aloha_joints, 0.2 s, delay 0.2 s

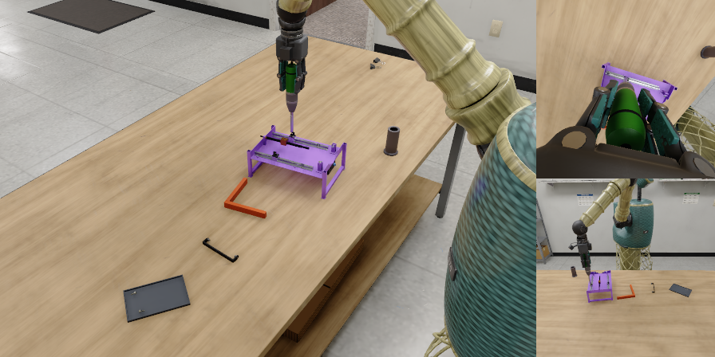R joints 137 7 -55 100 39 -55 35, 568 -696 271, 0 2 -100, -95 32 1, 35. Torso joints 609. Base. Camera 414 646 946, 14 -78 -61, -99 -15 -3
[2.391, 0.121, -0.962, 1.748, 0.677, -0.969, 0.603, 0.31, 0.609, 0.000, 0.000, 0.000]

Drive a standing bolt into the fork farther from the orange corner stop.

[2.393, 0.120, -0.963, 1.748, 0.676, -0.970, 0.603, 0.00, 0.609, 0.000, 0.000, 0.000]
